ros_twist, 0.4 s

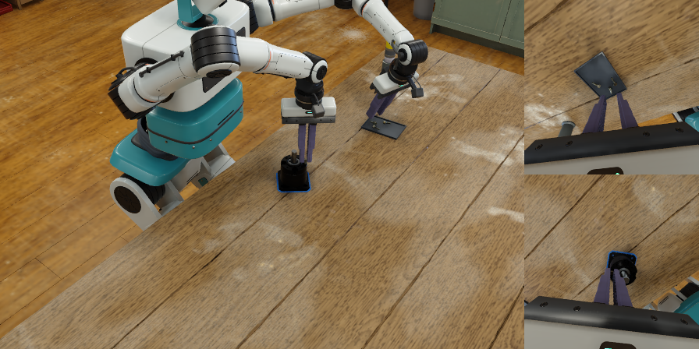R 384 -7 84, 0 0 -100, -85 -52 0, 8. L 452 329 48, -34 18 -92, -46 -89 0, 26. Base. Camera 850 -1059 982, -38 67 -64, 87 49 0

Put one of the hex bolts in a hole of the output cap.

right_twist: {linear: {x: -0.001, y: 0.000, z: -0.002}, angular: {x: 0.00, y: 0.00, z: 0.00}}
right_gripper: {position: 0.023}
left_twist: {linear: {x: 0.000, y: 0.000, z: 0.000}, angular: {x: 0.00, y: 0.00, z: 0.00}}
left_gripper: {position: 0.026}
cmd_vel: {linear: {x: 0.000, y: 0.000}, angular: {z: 0.000}}
